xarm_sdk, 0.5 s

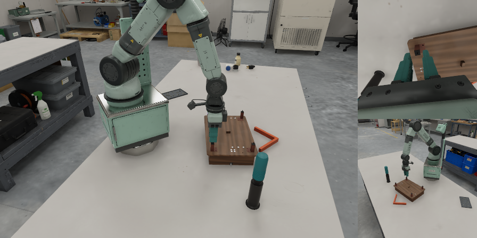R 283 227 135, 0 0 -100, -86 51 0, 25. Camera 920 -245 697, -76 39 -52, 46 89 -2
arm.set_servo_cartesian([283.4, 226.8, 134.7, -179.8, 0.0, -120.9])
arm.set_gripper_position(228)

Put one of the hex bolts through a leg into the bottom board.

arm.set_servo_cartesian([273.1, 231.1, 147.7, -179.8, 0.0, -118.9])
